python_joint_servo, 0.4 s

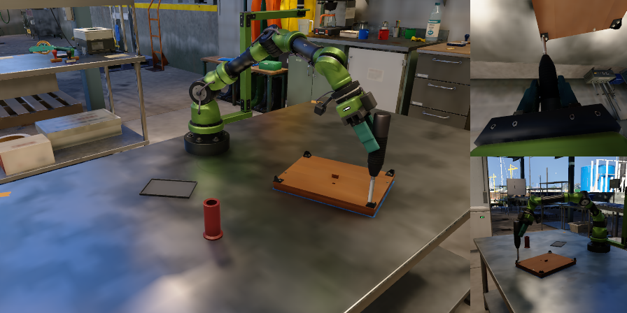R joints -30 53 -60 66 -91 -69 148, 641 45 197, 53 19 -82, -33 94 0, 37. Camera 1079 -730 534, -71 57 -40, 63 78 -2
arm.servo_j([-0.526, 0.916, -1.048, 1.159, -1.581, -1.206, 2.586])
arm.gripper.move(0.037)

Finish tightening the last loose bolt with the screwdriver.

arm.servo_j([-0.513, 0.905, -1.037, 1.152, -1.572, -1.224, 2.563])
arm.gripper.move(0.028)
